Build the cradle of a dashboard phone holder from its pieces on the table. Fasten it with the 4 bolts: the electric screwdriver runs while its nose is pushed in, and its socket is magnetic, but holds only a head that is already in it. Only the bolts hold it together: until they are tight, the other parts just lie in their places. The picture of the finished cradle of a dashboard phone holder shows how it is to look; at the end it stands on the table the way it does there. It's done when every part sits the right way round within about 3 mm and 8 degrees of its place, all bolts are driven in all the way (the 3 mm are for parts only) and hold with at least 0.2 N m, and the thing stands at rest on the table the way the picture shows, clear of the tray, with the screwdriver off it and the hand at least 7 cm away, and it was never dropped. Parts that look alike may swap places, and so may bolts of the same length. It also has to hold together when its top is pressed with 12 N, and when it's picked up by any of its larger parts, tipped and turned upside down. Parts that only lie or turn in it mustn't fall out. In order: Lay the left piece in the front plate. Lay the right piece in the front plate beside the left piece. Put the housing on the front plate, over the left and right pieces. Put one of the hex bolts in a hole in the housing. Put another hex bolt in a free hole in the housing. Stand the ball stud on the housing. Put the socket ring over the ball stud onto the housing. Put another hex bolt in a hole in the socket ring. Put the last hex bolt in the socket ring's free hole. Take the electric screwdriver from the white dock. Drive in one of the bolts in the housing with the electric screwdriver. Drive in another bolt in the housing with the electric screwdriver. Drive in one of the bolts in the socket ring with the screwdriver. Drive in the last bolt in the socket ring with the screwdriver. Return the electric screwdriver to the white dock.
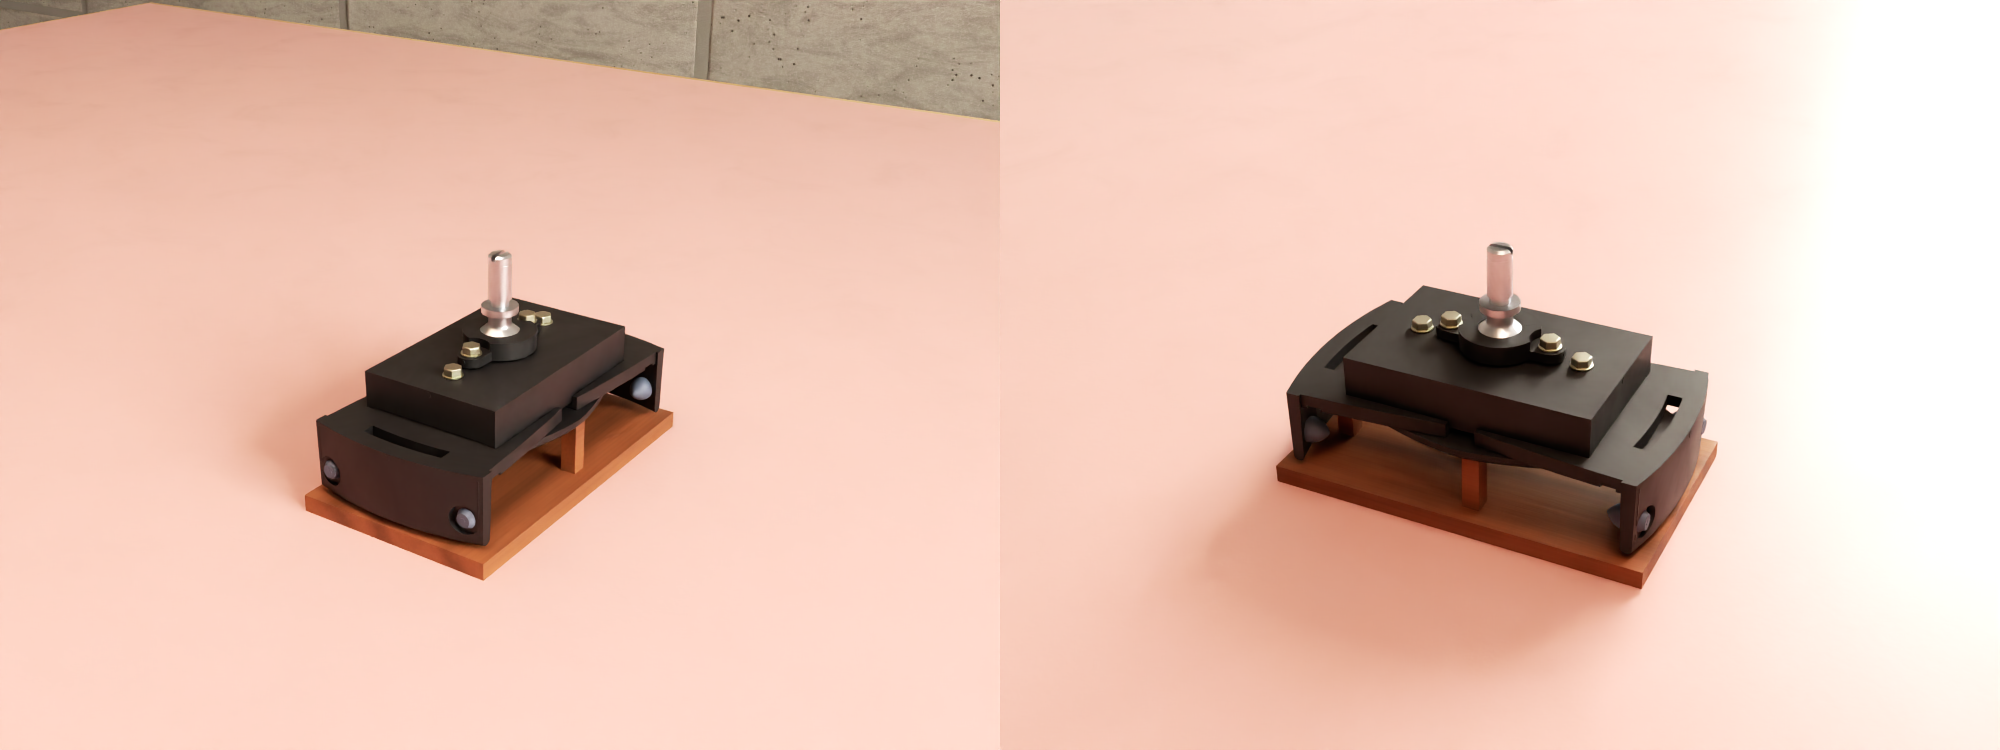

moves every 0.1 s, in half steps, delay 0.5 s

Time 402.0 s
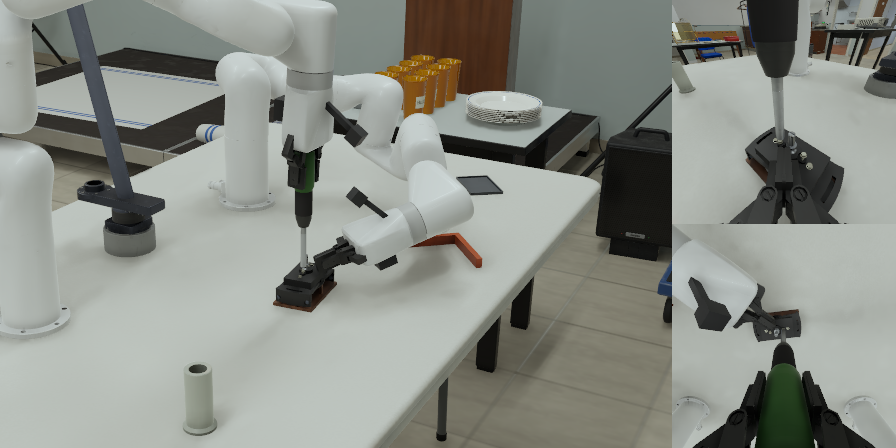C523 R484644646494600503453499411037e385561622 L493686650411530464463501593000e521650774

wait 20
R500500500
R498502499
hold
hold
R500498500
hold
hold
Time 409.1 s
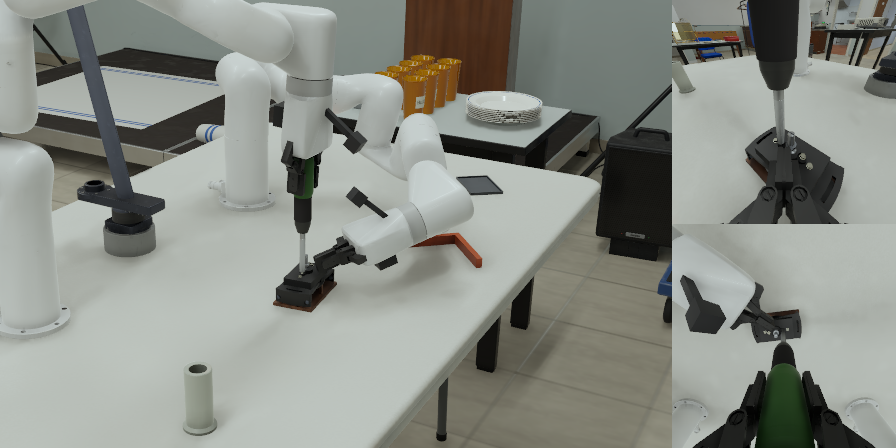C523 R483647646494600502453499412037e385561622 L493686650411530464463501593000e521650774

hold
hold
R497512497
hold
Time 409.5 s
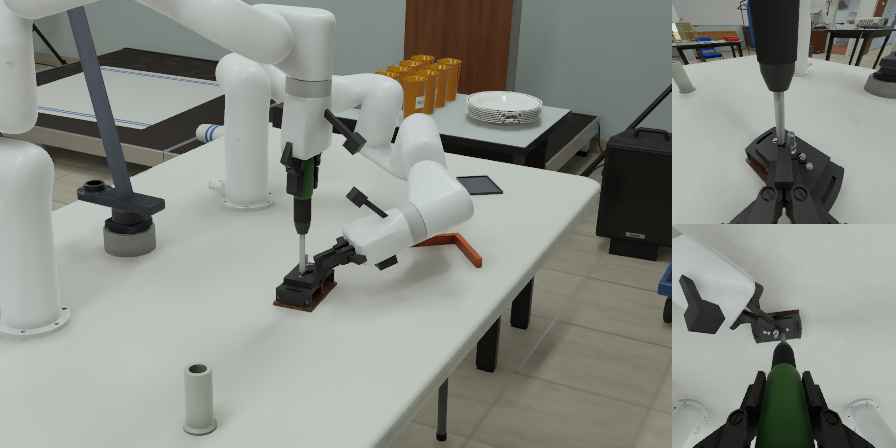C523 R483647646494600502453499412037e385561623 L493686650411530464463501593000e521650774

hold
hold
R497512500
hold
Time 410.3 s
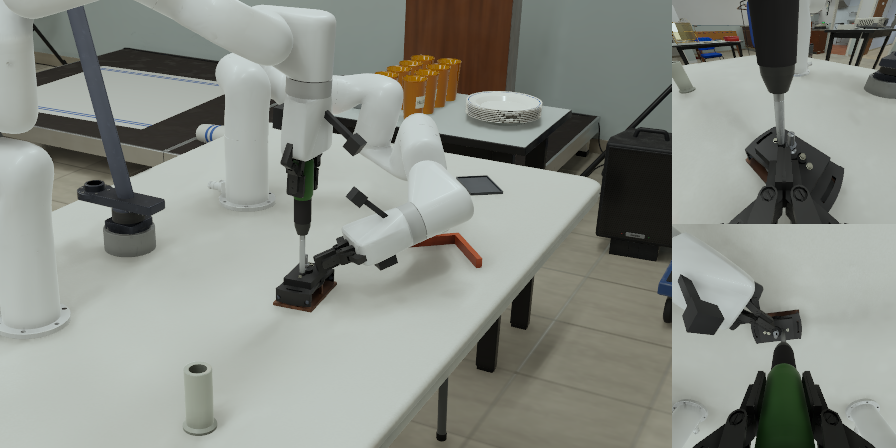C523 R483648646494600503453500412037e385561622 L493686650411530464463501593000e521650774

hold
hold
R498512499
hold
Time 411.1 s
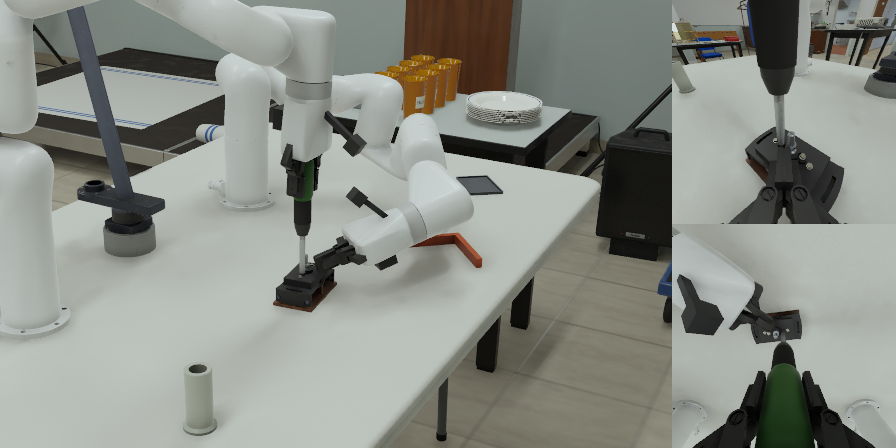C523 R483648646494600503453499412037e385561623 L493686650411530464463501593000e521650774

hold
R497512497
hold
hold
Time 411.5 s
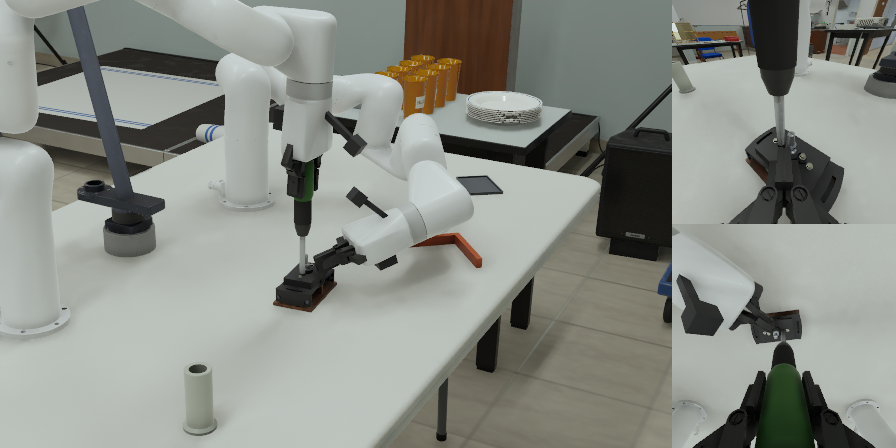C523 R483648646494600502453499412037e386561623 L493686650411530464463501593000e521650774

hold
hold
R497512500
hold
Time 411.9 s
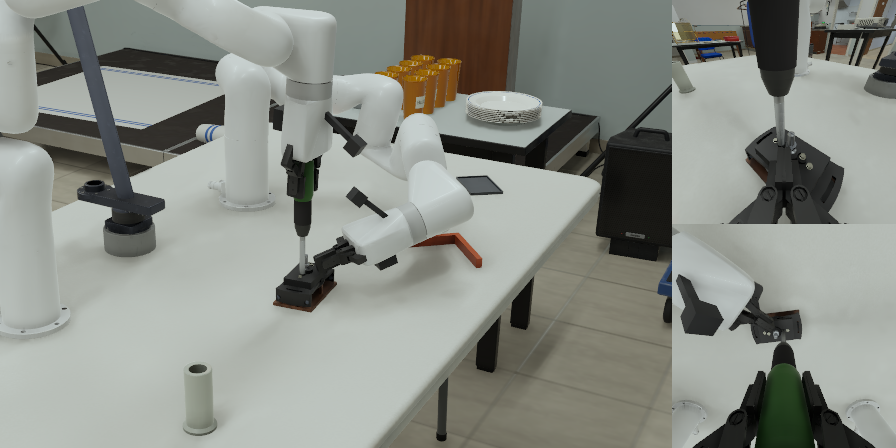C523 R483648646494600502453499411037e386561623 L493686650411530464463501593000e521650774

hold
hold
R497512497
L497520503
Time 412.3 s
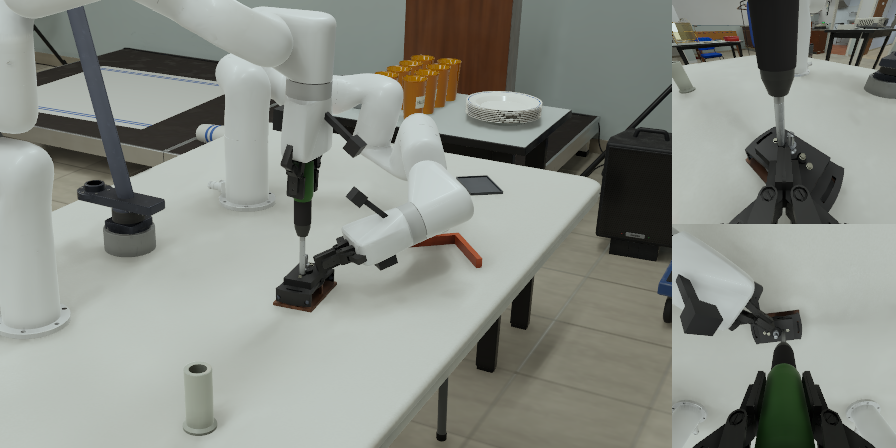C523 R483648646494600503453500412037e385561623 L493686650411530464463501593000e521650774

hold
hold
hold
hold
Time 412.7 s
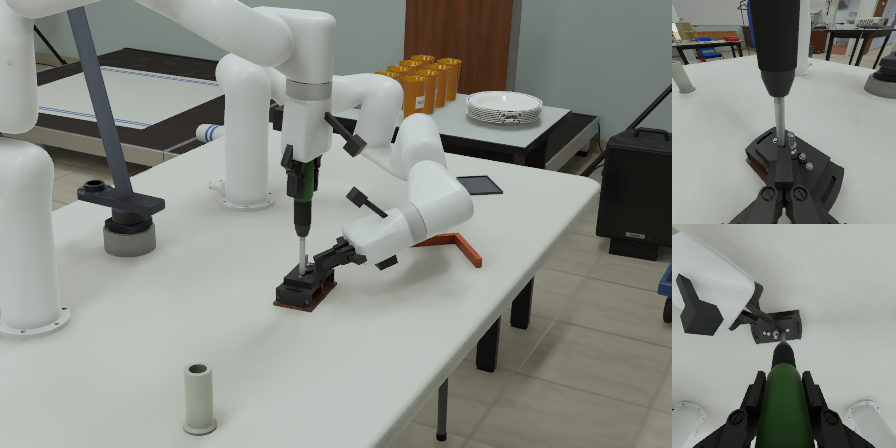C523 R483648646494600502454499411037e385561623 L493686650411530464463501593000e521650774

hold
R497502497
R496486499
R496468499
R497452500
R501442498
R501454498
R501470498
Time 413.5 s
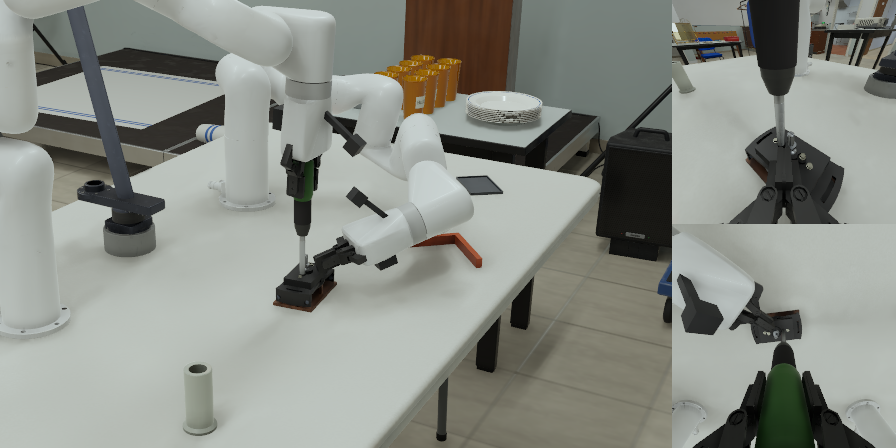C523 R483647646494600502453500411037e385561622 L493686650411529464463501593000e521650774

hold
hold
hold
hold
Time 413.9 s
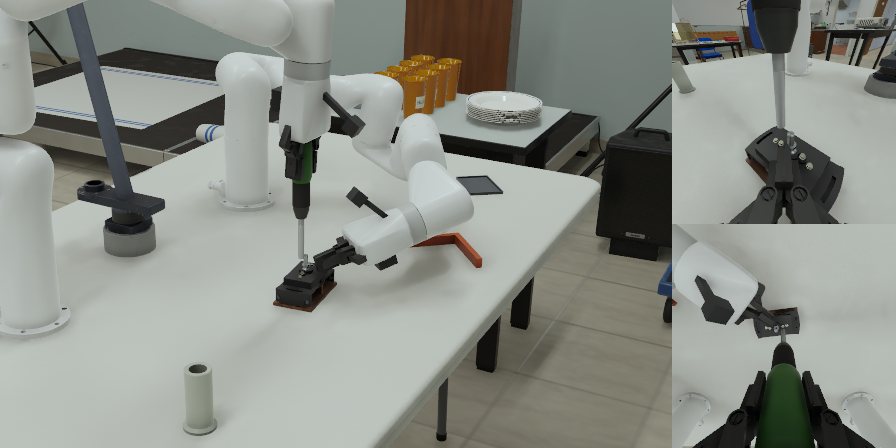C523 R483638645494600502453499412037e383561619 L493686650411529464463501593000e521650774

hold
hold
hold
hold
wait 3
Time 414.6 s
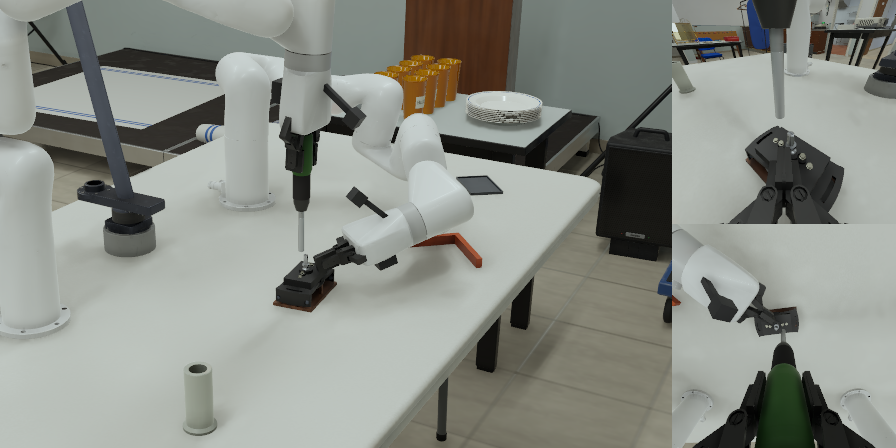C523 R483637645494600502453499412037e383561619 L493686650411529464463501593000e521650774

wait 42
R502498504
R507498516
R514500527
R516500537
R514510533
R509522523
R504534508
R503528503
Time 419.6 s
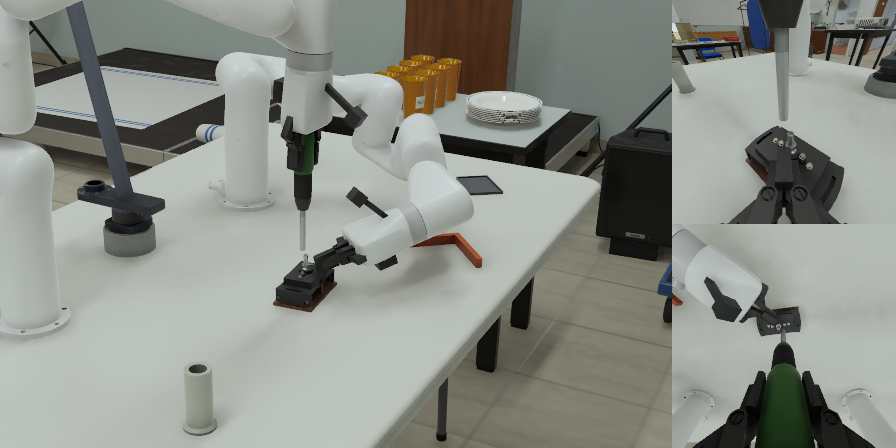C523 R484636647494600502453499412037e384561620 L493686650411529464463501593000e521650774

R502520501
R502514501
R500508500
hold
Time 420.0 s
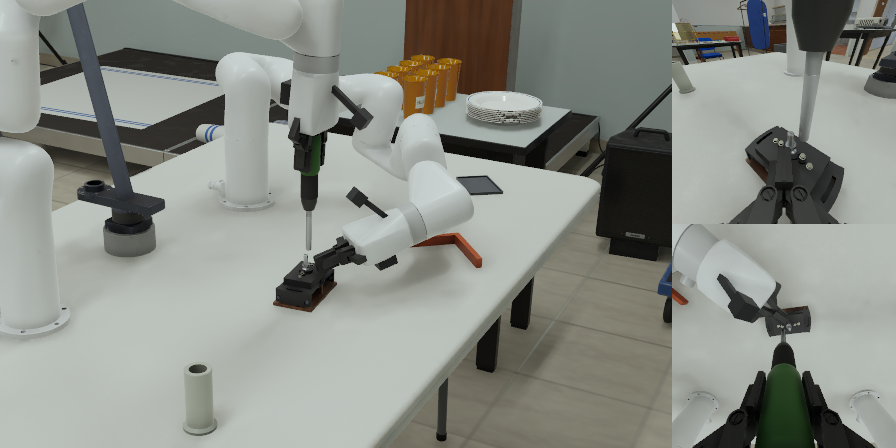C523 R486640653494600502453499412037e387562627 L493686650411529464463501593000e521650774

hold
R500498500
hold
hold
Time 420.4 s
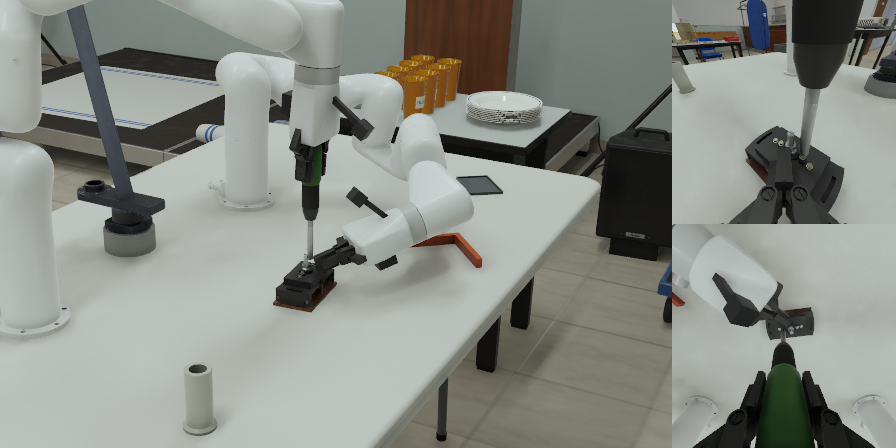C523 R486644653494600502453499412037e388562628 L493686650411529464463501593000e521650774

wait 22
R500500500
R498502499
R498506499
R498510499
R498512499
R497514500
hold
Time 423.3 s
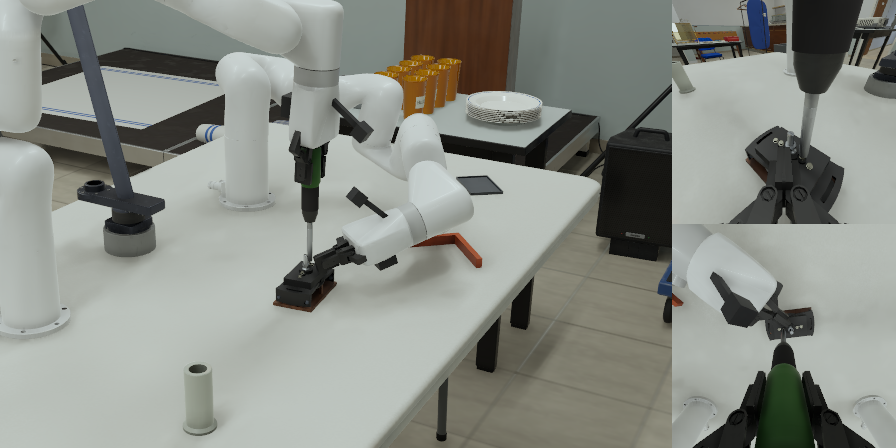C523 R486645653494600502453499412037e388562628 L493686650411529464463501593000e521650774

R497510500
hold
hold
hold
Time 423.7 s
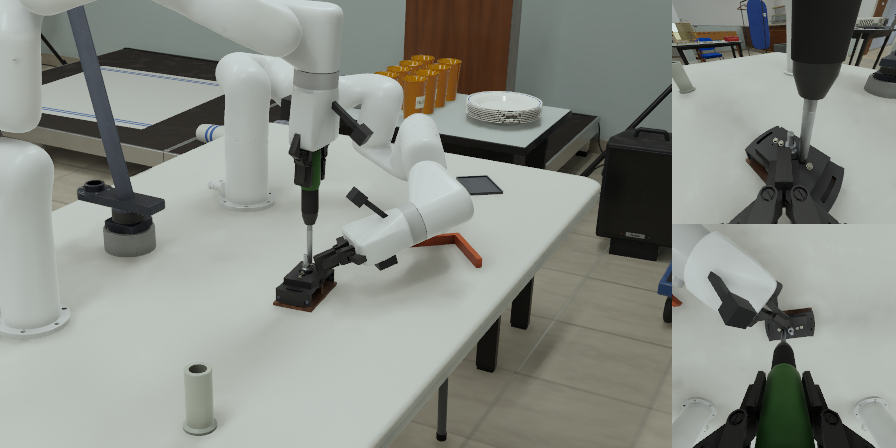C523 R486646653494600503453500411037e388562628 L493686650411529464463501593000e521650774

hold
hold
hold
hold
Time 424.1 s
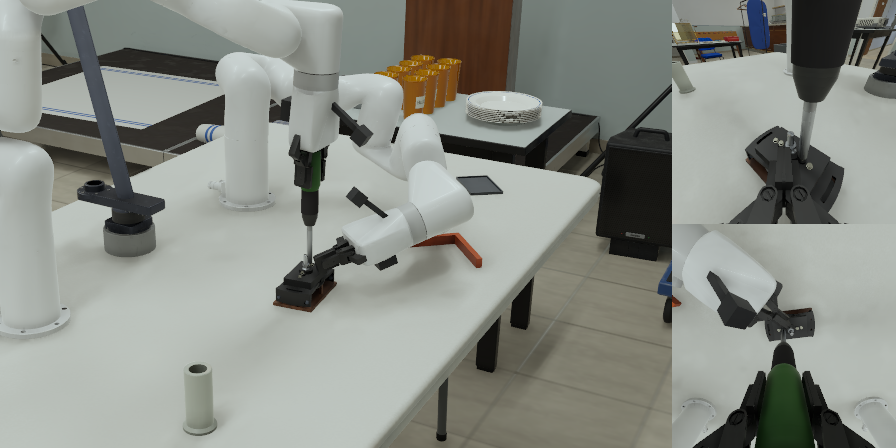C523 R486646653494600502453499411037e388562628 L493686650411529464463501593000e521650774

hold
R498508499
R498510499
hold
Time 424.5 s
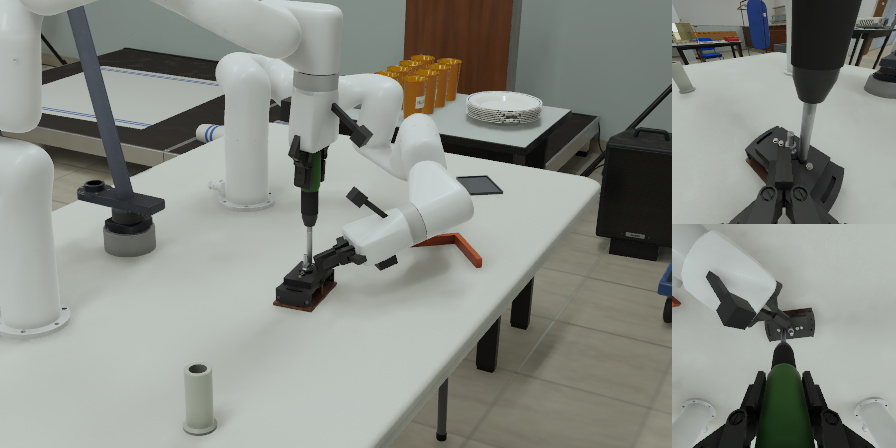C523 R486647653494600502453499412037e388562628 L493686650411529464463501593000e521650774

R498512499
hold
hold
R497512500
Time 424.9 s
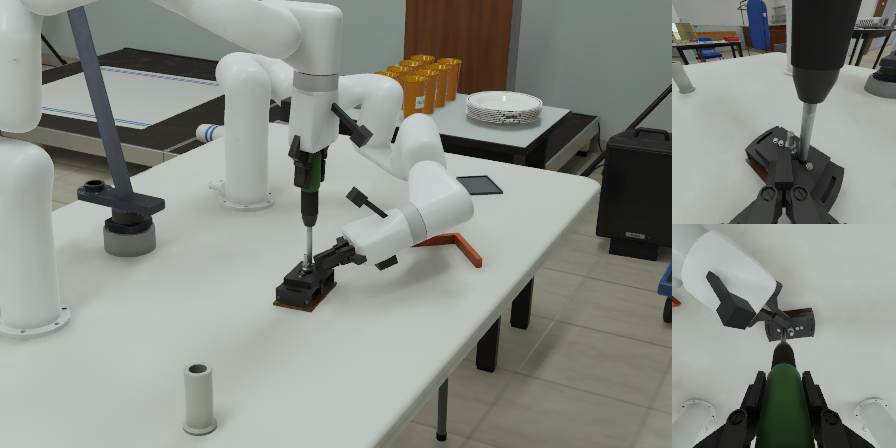C523 R486647653494600502453499411037e388562628 L493686650411529464463501593000e521650774

hold
hold
R498512499
hold
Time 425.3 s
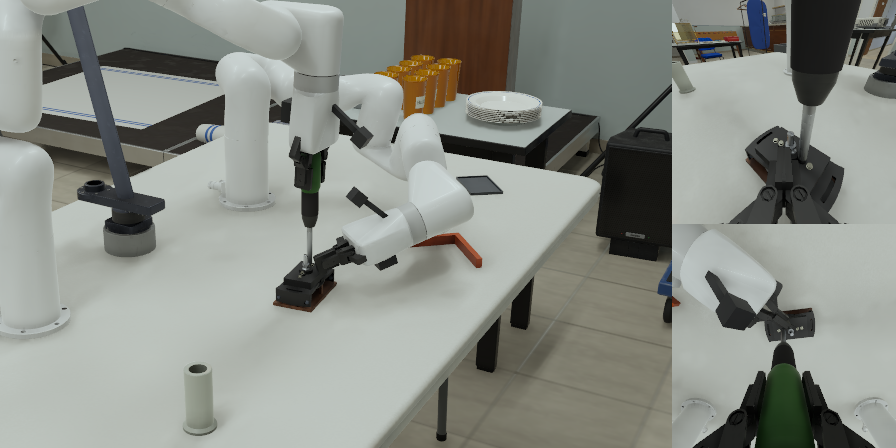C523 R486647653494600503454499411037e388563628 L493686650411529464463501593000e521650774

R498512499
R497512500
hold
R497514500
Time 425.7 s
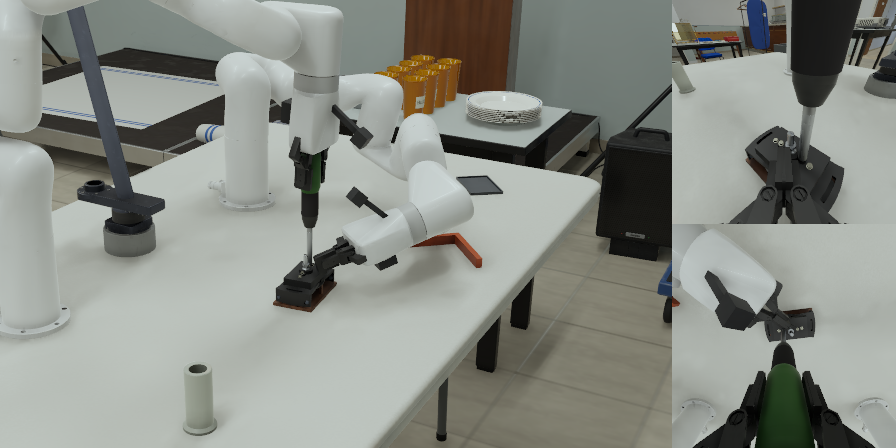C523 R486647653494600502453499411037e388563628 L493686650411529464463501593000e521650774

hold
hold
hold
hold
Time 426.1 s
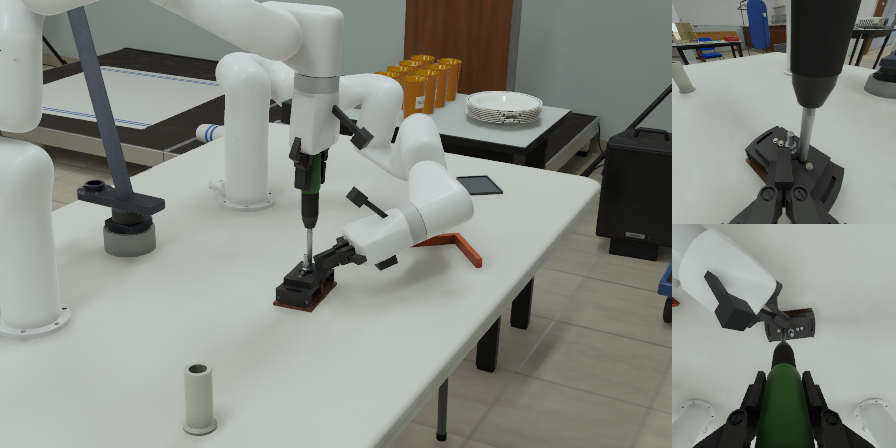C523 R486647653494600502453499411037e388563629 L493686650411529464463501593000e521650774

hold
hold
hold
R497514497
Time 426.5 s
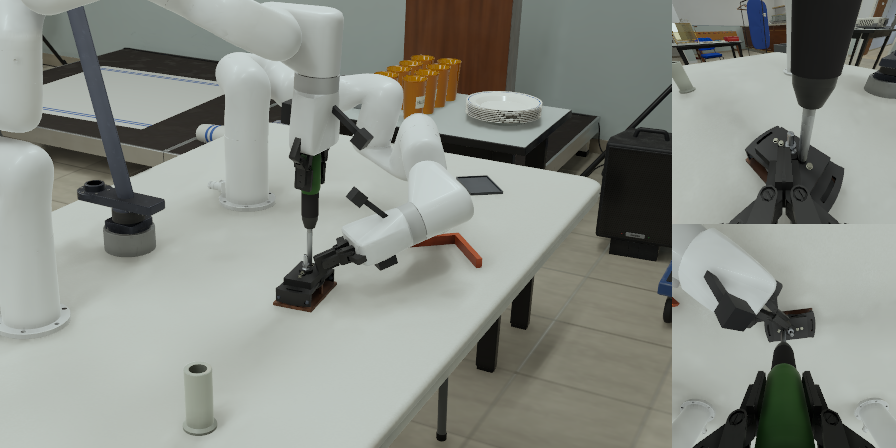C523 R486648653494600502453499411037e388563629 L493686650411529464463501593000e521650774

hold
hold
R497512500
hold
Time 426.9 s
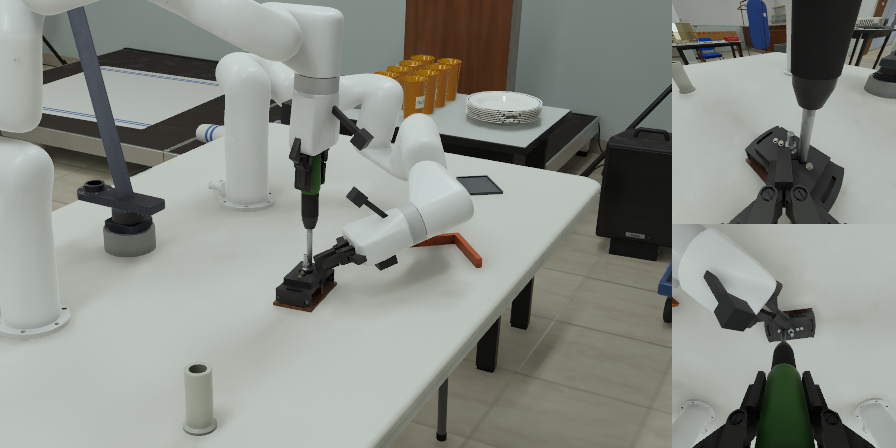C523 R486648653494600502453499411037e388563629 L493686650411529464463501593000e521650774

R497512500
hold
R497514500
hold
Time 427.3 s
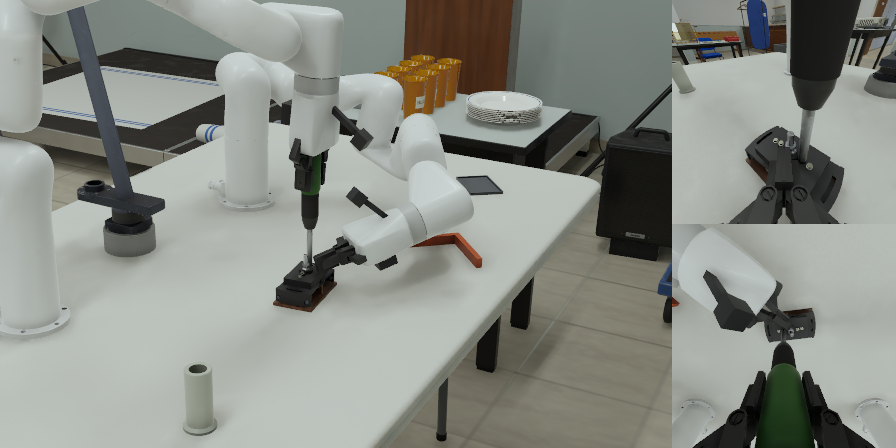C523 R486648653494600503453500411037e388563629 L493686650411529464463501593000e521650774

hold
hold
hold
hold
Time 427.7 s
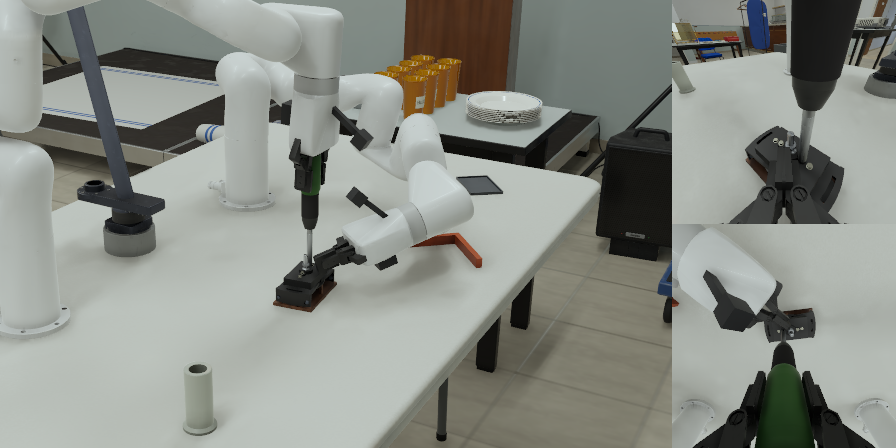C523 R486648653494600502453499411037e388563629 L493686650411529464463501593000e521650774

hold
hold
hold
R497514497
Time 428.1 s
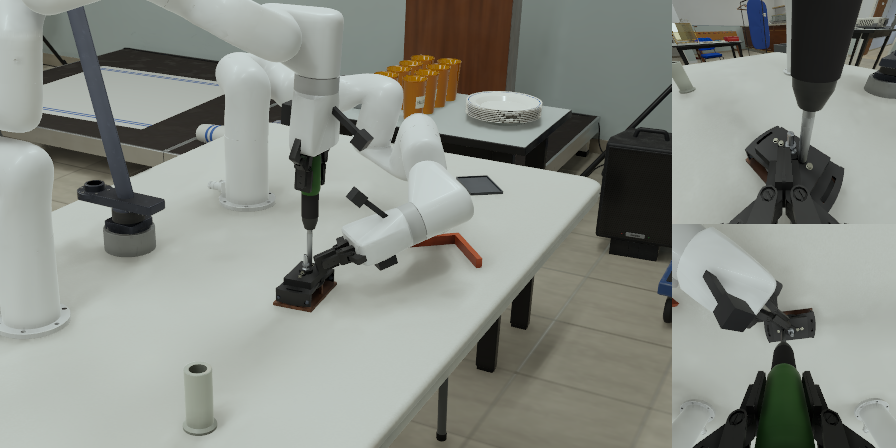C523 R486648653494600502453499411037e388563629 L493686650411529464463501593000e521650774

hold
hold
hold
hold
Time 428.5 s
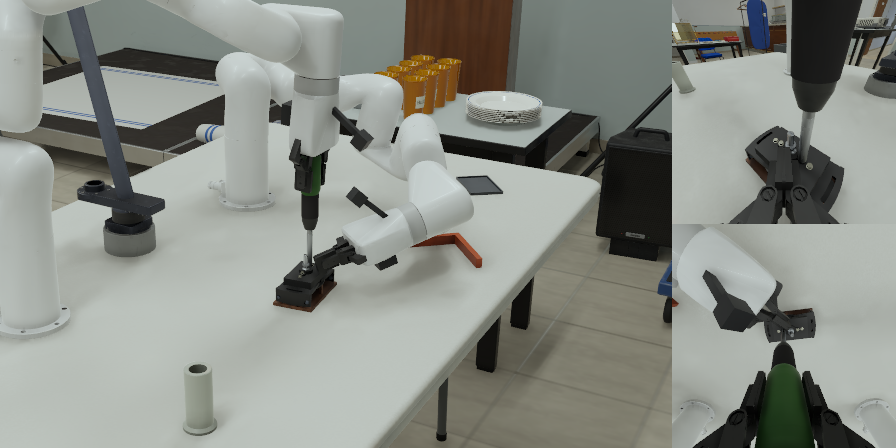C523 R486648653494600502453499411037e388563629 L493686650411529464463501593000e521650774

R496512499
R496500499
R496484499
R496466499
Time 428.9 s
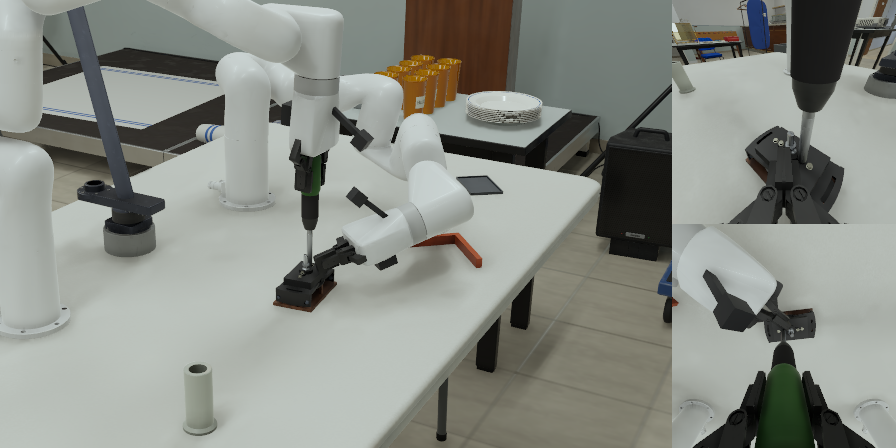C523 R486648653494600502454499411037e388563629 L493686650411529464463501593000e521650774

R497448500
R502444501
R502458501
R503476500
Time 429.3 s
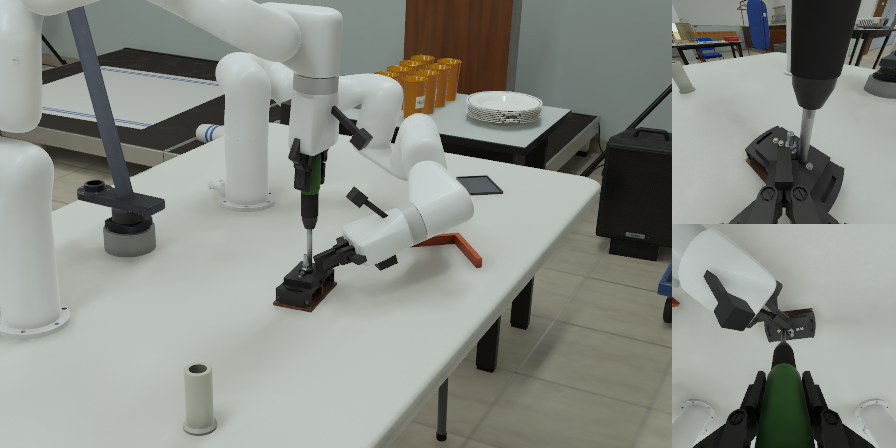C523 R486647653495600503453500411037e388562628 L493686650411529464463501593000e521650774

hold
R500498500
hold
hold
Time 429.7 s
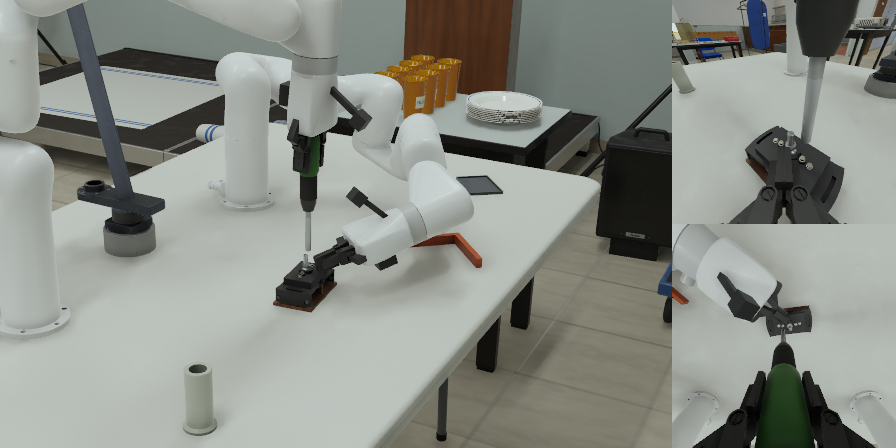C523 R486638653494600502453499412037e387562626 L493686650411529464463501593000e521650774

hold
hold
hold
hold
hold
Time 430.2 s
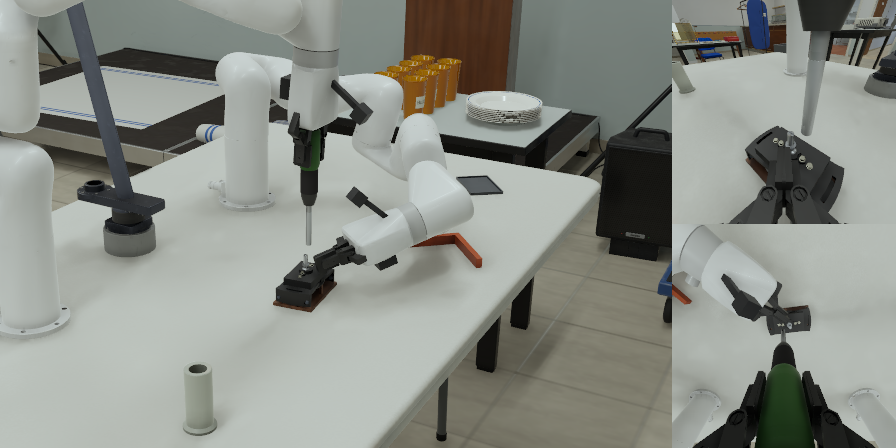C523 R486637653494600502453499412037e387562626 L493686650411529464463501593000e521650774

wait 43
L497518503504502498514
R500488497 L499510504504502498506
R498474490 L499494504503500497500
R490468468 L512476507
R482476438 L529454512501500498527
R473484412 L542448522503500490500
R472486400 L536458535508500478500
R468488395e461502428 L525468542512502471500
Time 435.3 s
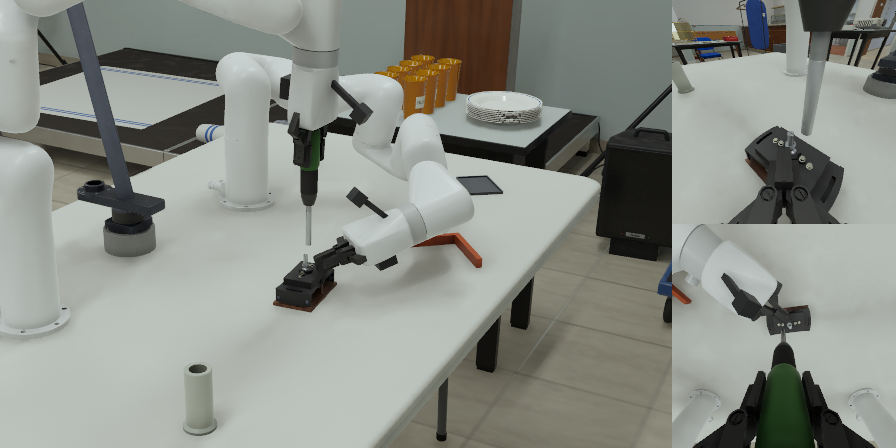C523 R486636653494600502454499411037e386562625 L493686650411530465463501593008e521650774

R465488392 L522476545514500465500
R464486391 L517480545514500465500
R462488393 L517478545512500463500
R464488391e459512452 L517482545514502465500
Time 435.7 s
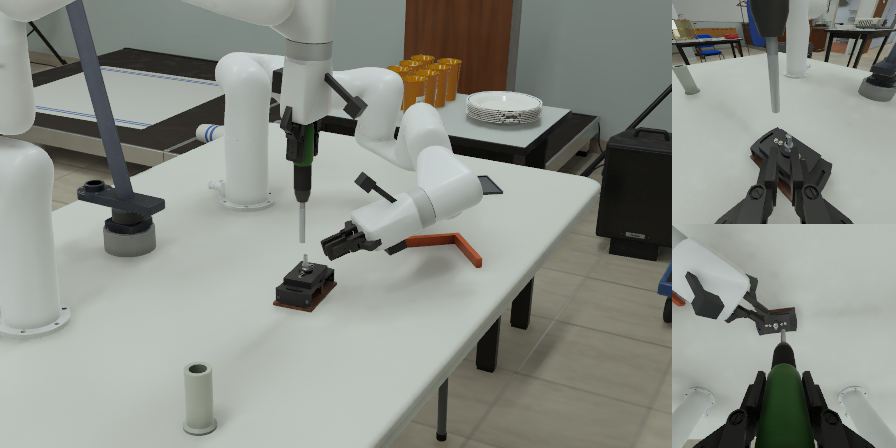C523 R482632642494600502453499412037e382561617 L498679653412533465463500593016e522645776

R464490397 L518480544514502465500
R467490394 L518478544515500463500
R467492396e469514471 L519478545514500465500
R464496394 L515476547515500463500
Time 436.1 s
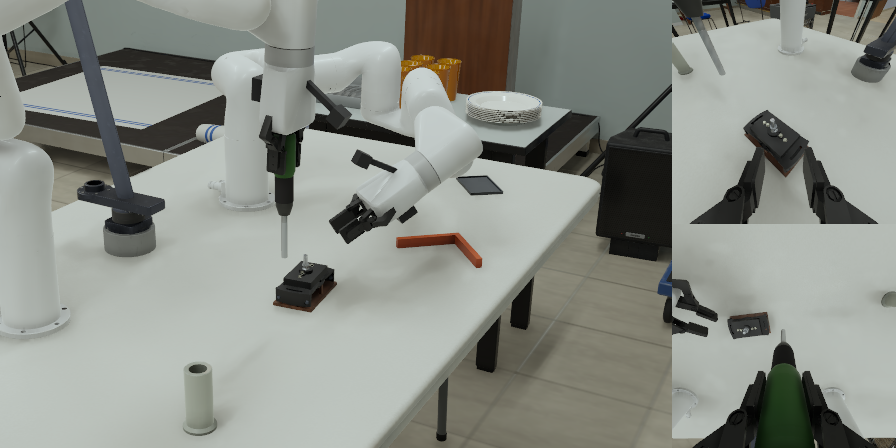C523 R475629617494600502453500411037e371562600 L502673663424558469463501593040e520628785

R462498393 L518478547515500463500
R465500395e476512482 L518478547514502465500
R468504395 L520480548514502465500
R467508396 L521478546514500465500
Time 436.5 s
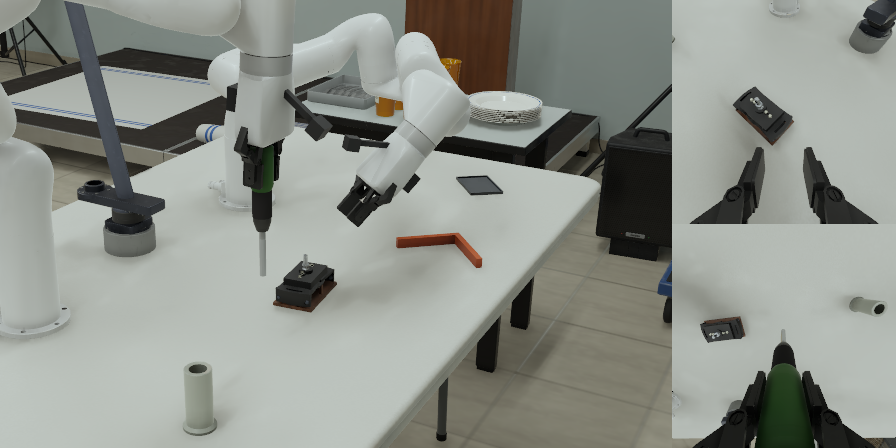C523 R468628596494600502454499411037e364565593 L506669672442578477463501593040e515614790

R467512394e489508488 L517478545515500463500
R471512405 L517480545514500465500
R474512410 L515478544513500466500e462464517
R480510431 L514482536512500471500
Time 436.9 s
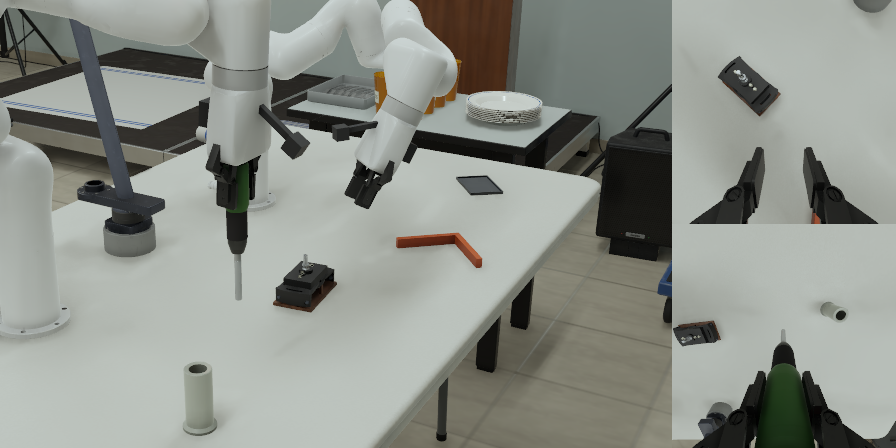C523 R461628574494600503453500412037e359567589 L510664682463592485464500593040e508601795

R486506452 L512488526510500479500
R495502478 L507492514505500488500
R499498492
hold
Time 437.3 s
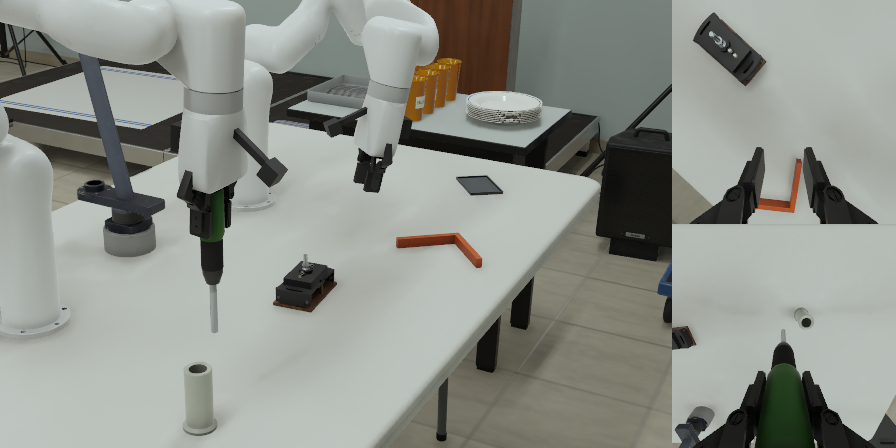C523 R454630553494600503453500412037e358569587 L513660691487599494464501593040e499592799

R500498500
hold
R500498500
hold
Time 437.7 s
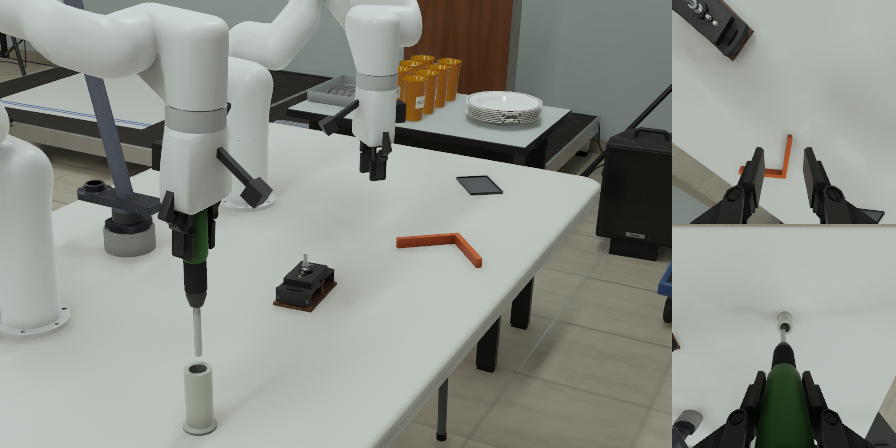C523 R452632544494600502453499411037e358569586 L515658696500600500464501593040e496589801

hold
hold
hold
hold
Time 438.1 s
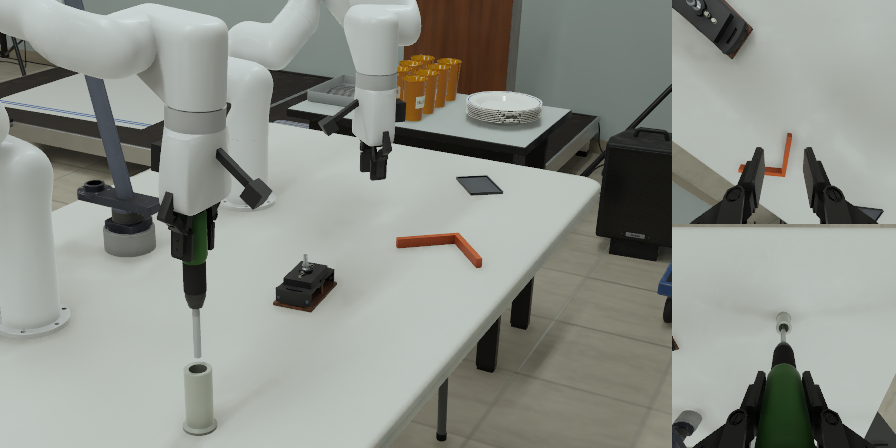C523 R452632544494600502453499412037e358569586 L515657696500600500464501593040e496589800

R500500500
R500512500
R500528500e496506492
R498546499
R498558499
R497562497
R497556500
R500548500e499506489
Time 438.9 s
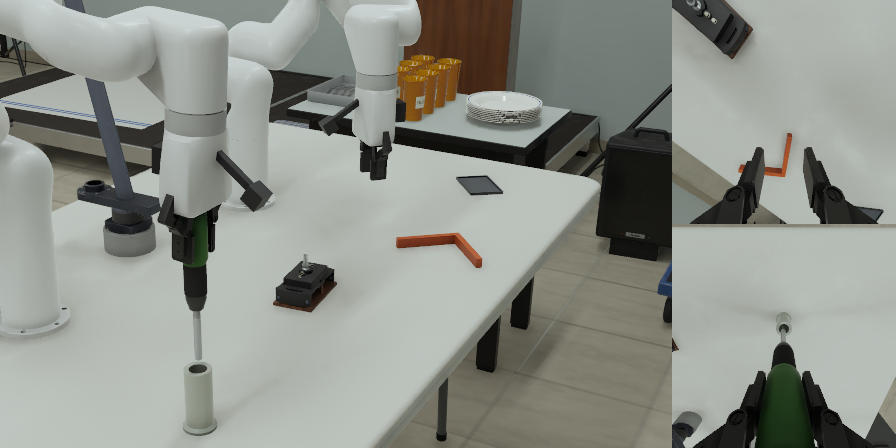C523 R452634544494600502453499412037e358569586 L515657696500600500464500593040e496589800

R502538501
R502530501
R502528501
R500524500
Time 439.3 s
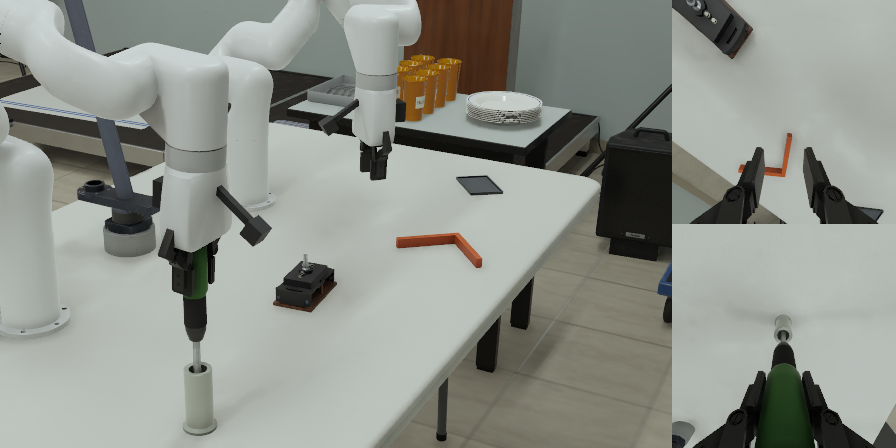C523 R451646544494600502453499412037e358570584 L515657696500600500464501593040e496589800

R501522498
hold
hold
hold
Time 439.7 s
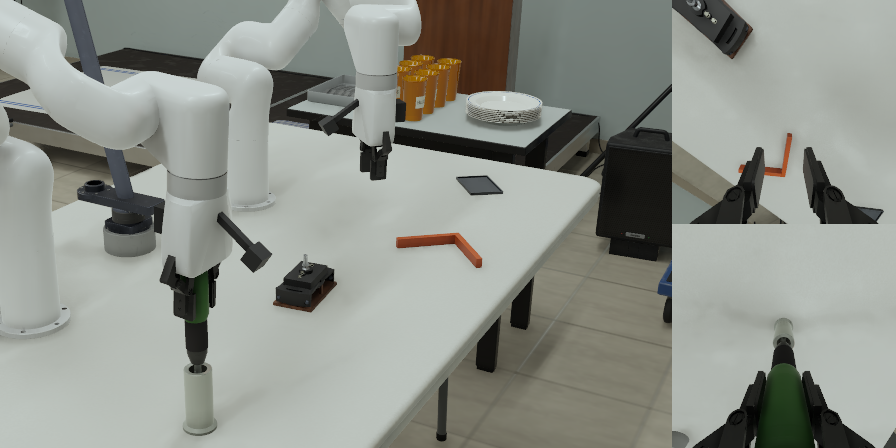C523 R452655544494600502453499412037e359571582 L515657696500600500464500593040e496589800

R500498500
R500500500500500500525
hold
hold
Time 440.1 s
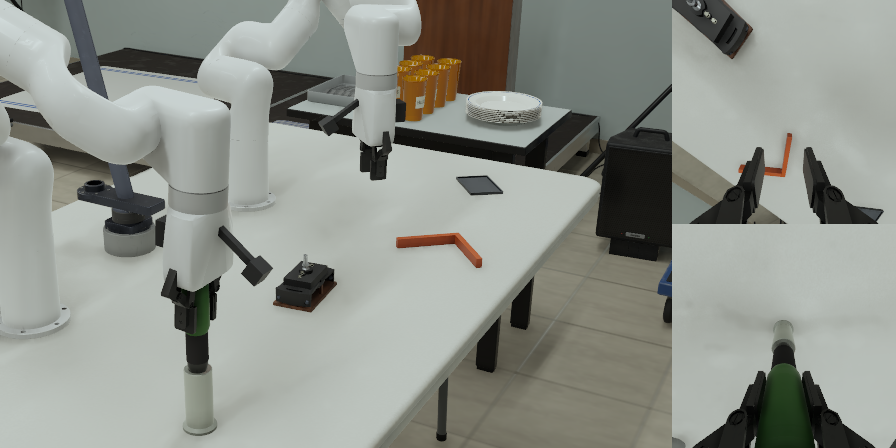C523 R452658544494600502453499412037e360571582 L515657696500600500464500593040e496589800

hold
hold
hold
hold
R500490500
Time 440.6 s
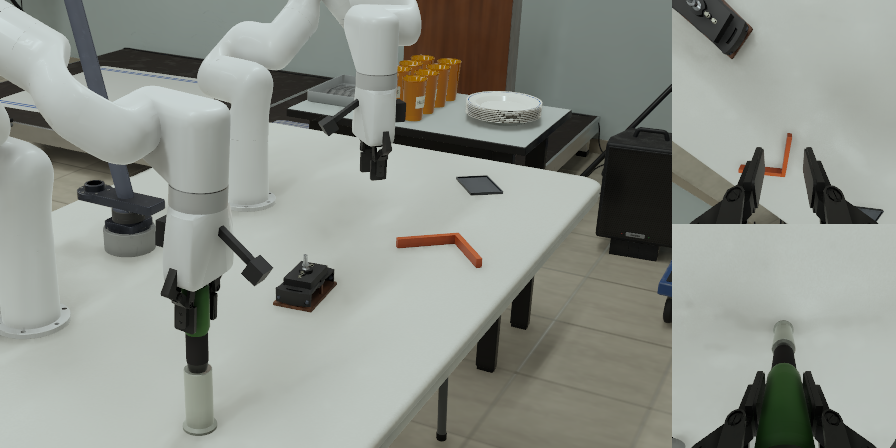C523 R452657544494600502453499411047e360571582 L515657696500600500464500593040e496589800

R500476500
R501458498
R502446501
R503438500e494498508
